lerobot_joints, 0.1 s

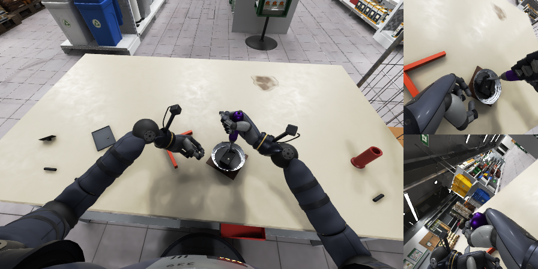R joints 7 26 -23 112 102 -28 22, 476 -18 968, -9 99 9, 99 8 7, 0, tips 35 61 104, 19 35 72, 5 35 71, -9 32 64, -22 31 61. L joints 21 30 -35 112 60 -74 76, 428 17 832, -39 -79 -46, -79 3 62, 4, tips 18 -33 106, 18 -61 108, 7 -43 74, -10 -40 66, -21 -39 59. Torso joints 656. Base. Camera 125 5 1359, 60 4 -80, 7 -100 0
{"right_j1.pos": 6.8, "right_j2.pos": 26.2, "right_j3.pos": -22.9, "right_j4.pos": 111.8, "right_j5.pos": 101.7, "right_j6.pos": -28.4, "right_j7.pos": 21.8, "right_grip.pos": 0, "right_thumb_x.pos": 35.3, "right_thumb_y.pos": 61.2, "right_thumb_z.pos": 104.2, "right_index_x.pos": 19.4, "right_index_y.pos": 35.4, "right_index_z.pos": 71.9, "right_middle_x.pos": 5.4, "right_middle_y.pos": 34.8, "right_middle_z.pos": 71.0, "right_ring_x.pos": -9.0, "right_ring_y.pos": 32.0, "right_ring_z.pos": 63.8, "right_little_x.pos": -21.8, "right_little_y.pos": 31.1, "right_little_z.pos": 60.7, "left_j1.pos": 20.8, "left_j2.pos": 29.5, "left_j3.pos": -34.6, "left_j4.pos": 112.2, "left_j5.pos": 60.5, "left_j6.pos": -73.6, "left_j7.pos": 76.1, "left_grip.pos": 4, "left_thumb_x.pos": 17.8, "left_thumb_y.pos": -33.3, "left_thumb_z.pos": 106.5, "left_index_x.pos": 18.3, "left_index_y.pos": -60.7, "left_index_z.pos": 108.0, "left_middle_x.pos": 6.6, "left_middle_y.pos": -43.2, "left_middle_z.pos": 73.9, "left_ring_x.pos": -9.8, "left_ring_y.pos": -40.0, "left_ring_z.pos": 65.6, "left_little_x.pos": -21.5, "left_little_y.pos": -39.4, "left_little_z.pos": 59.2, "t1.pos": 655.6, "forward.pos": 0.0, "left.pos": 0.0, "turn_left.pos": 0.0}

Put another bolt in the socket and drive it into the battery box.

{"right_j1.pos": 7.0, "right_j2.pos": 26.3, "right_j3.pos": -22.9, "right_j4.pos": 111.9, "right_j5.pos": 101.5, "right_j6.pos": -28.5, "right_j7.pos": 21.8, "right_grip.pos": 0, "right_thumb_x.pos": 33.7, "right_thumb_y.pos": 72.0, "right_thumb_z.pos": 97.1, "right_index_x.pos": 20.8, "right_index_y.pos": 45.3, "right_index_z.pos": 53.8, "right_middle_x.pos": 6.4, "right_middle_y.pos": 41.8, "right_middle_z.pos": 54.0, "right_ring_x.pos": -9.6, "right_ring_y.pos": 43.0, "right_ring_z.pos": 53.7, "right_little_x.pos": -22.3, "right_little_y.pos": 41.9, "right_little_z.pos": 49.8, "left_j1.pos": 20.7, "left_j2.pos": 29.6, "left_j3.pos": -34.6, "left_j4.pos": 112.3, "left_j5.pos": 60.5, "left_j6.pos": -73.6, "left_j7.pos": 76.1, "left_grip.pos": 3, "left_thumb_x.pos": 17.8, "left_thumb_y.pos": -33.8, "left_thumb_z.pos": 106.8, "left_index_x.pos": 18.3, "left_index_y.pos": -60.0, "left_index_z.pos": 108.2, "left_middle_x.pos": 6.6, "left_middle_y.pos": -43.5, "left_middle_z.pos": 73.2, "left_ring_x.pos": -9.8, "left_ring_y.pos": -40.4, "left_ring_z.pos": 64.8, "left_little_x.pos": -21.4, "left_little_y.pos": -39.5, "left_little_z.pos": 59.2, "t1.pos": 655.7, "forward.pos": 0.0, "left.pos": 0.0, "turn_left.pos": 0.0}
